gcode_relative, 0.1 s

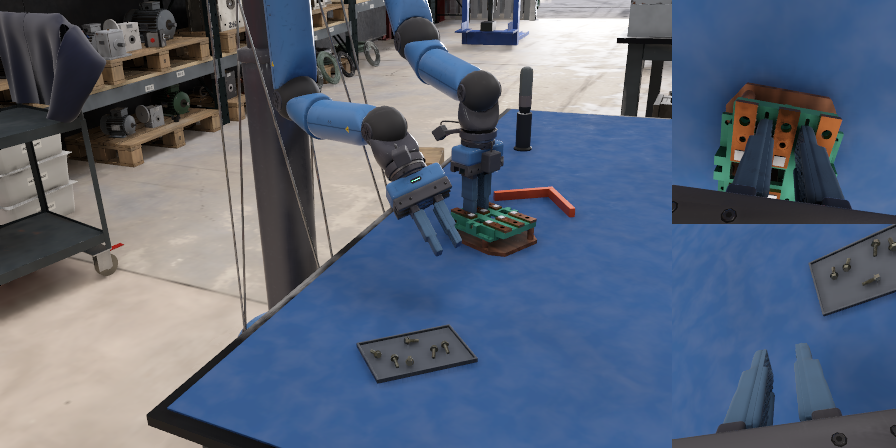R 499 -459 103, 63 -37 -68, -70 -65 -30, 22. L 456 -178 58, 0 0 -100, 44 90 0, 22. Base. Camera 846 -1384 559, -47 79 -39, 87 49 -6

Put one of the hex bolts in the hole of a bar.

T2 G91 G1 X-0.2 Y-0.2 Z3.0 A0.0 B0.0 C0.0 S31.3
